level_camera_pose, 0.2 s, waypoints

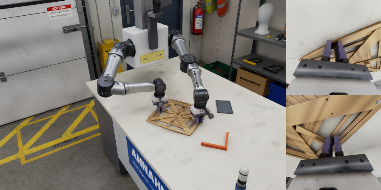R 58 868 1288, 0 100 0, -98 0 -19, 10. L 281 869 1140, 0 100 0, -97 0 -26, 16. Base. Camera 896, -3 51 86, 100 6 0
R514717572500600500402500481010 L570717535500600500403500474016 B500500500

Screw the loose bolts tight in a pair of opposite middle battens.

R515717572500600500403500474006
